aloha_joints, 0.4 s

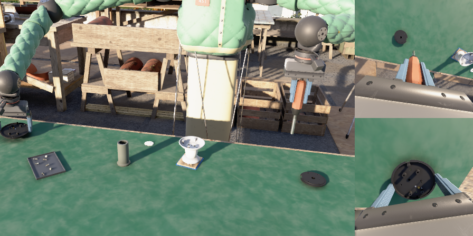R joints 48 72 -70 84 74 -74 -7, 674 -711 32, -9 -11 -99, 36 -93 7, 104. L joints 75 62 -79 114 82 -90 51, 702 338 282, 0 1 -100, 0 -100 -1, 29. Torso joints 775. Base. Camera 1753 144 668, -89 -16 -42, -19 98 3
[1.305, 1.082, -1.379, 1.983, 1.434, -1.578, 0.894, 0.26, 0.830, 1.257, -1.225, 1.466, 1.290, -1.291, -0.130, 0.94, 0.775, 0.000, 0.000, 0.000]

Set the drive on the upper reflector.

[1.306, 1.082, -1.379, 1.983, 1.435, -1.579, 0.894, 0.00, 0.848, 1.275, -1.216, 1.567, 1.283, -1.336, -0.211, 0.85, 0.775, 0.000, 0.000, 0.000]
